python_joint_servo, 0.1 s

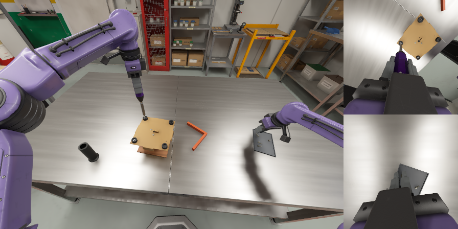R joints 136 80 32 93 -66 -69 26, 529 -501 42, 31 2 -95, 6 -100 0, 9. L joints 123 16 69 56 -14 -124 5, 590 117 289, 0 0 -100, -97 -25 1, 34. Torso joints 624. Base. Head -3 45. Camera 132 -4 582, 71 -3 -71, -5 -100 0
right.servo_j([2.369, 1.388, 0.559, 1.632, -1.150, -1.212, 0.447])
right.gripper.move(0.009)
left.servo_j([2.153, 0.273, 1.210, 0.984, -0.253, -2.157, 0.088])
left.gripper.move(0.034)
torso.move(0.624)
base.move(0.000, 0.000, 0.000)
head.move(-0.046, 0.786)

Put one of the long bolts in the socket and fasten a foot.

right.servo_j([2.356, 1.384, 0.555, 1.626, -1.154, -1.192, 0.437])
right.gripper.move(0.010)
left.servo_j([2.155, 0.272, 1.209, 0.982, -0.248, -2.161, 0.090])
left.gripper.move(0.024)
head.move(-0.049, 0.786)
